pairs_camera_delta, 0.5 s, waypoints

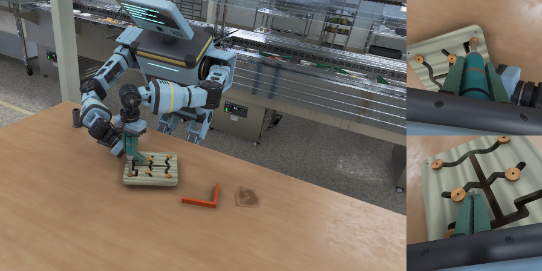R -261 98 1352, 76 60 26, -9 49 -87, 3. L -276 45 1207, -11 87 48, -90 -29 32, 30. Base. Camera 838, 11 -86 -50

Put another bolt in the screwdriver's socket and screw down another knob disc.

R: position x=+0 y=+4 z=+1 rotation rx=+0.2 ry=-0.2 rz=+0.4 grip=-3 | L: position x=+0 y=+5 z=+4 rotation rx=+0.4 ry=+0.2 rz=+0.0 grip=-29 | base forward=+0 left=+0 turn_left=+0.0
